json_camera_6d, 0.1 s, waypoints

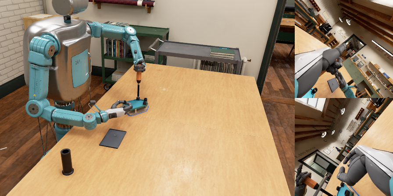R -114 20 1375, 42 -56 71, 90 22 -36, 5, tips 18 33 106, 18 61 108, 6 43 74. L -92 -171 1479, -64 22 -74, -77 -28 58, 0, tips 64 -96 80, 22 -37 61, 5 -35 58. Base. Camera 783, 4 -89 -45
{"right": {"position": [-0.114, 0.020, 1.375], "rotation": [-0.046, -0.801, -0.597, 0.905, 0.220, -0.365], "gripper": 0.005, "thumb": [0.018, 0.033, 0.106], "index": [0.018, 0.061, 0.108], "middle": [0.006, 0.043, 0.074]}, "left": {"position": [-0.092, -0.171, 1.479], "rotation": [0.084, -0.935, -0.344, -0.768, -0.280, 0.576], "gripper": 0.000, "thumb": [0.064, -0.096, 0.080], "index": [0.022, -0.037, 0.061], "middle": [0.005, -0.035, 0.058]}, "base": [0.000, 0.000, 0.000]}

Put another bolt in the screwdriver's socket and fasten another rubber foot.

{"right": {"position": [-0.114, 0.019, 1.375], "rotation": [-0.046, -0.801, -0.597, 0.905, 0.220, -0.365], "gripper": 0.005, "thumb": [0.018, 0.032, 0.107], "index": [0.018, 0.062, 0.108], "middle": [0.006, 0.044, 0.074]}, "left": {"position": [-0.093, -0.167, 1.481], "rotation": [0.081, -0.936, -0.343, -0.777, -0.275, 0.566], "gripper": 0.000, "thumb": [0.063, -0.096, 0.080], "index": [0.022, -0.040, 0.059], "middle": [0.005, -0.039, 0.055]}, "base": [0.000, 0.001, 0.000]}
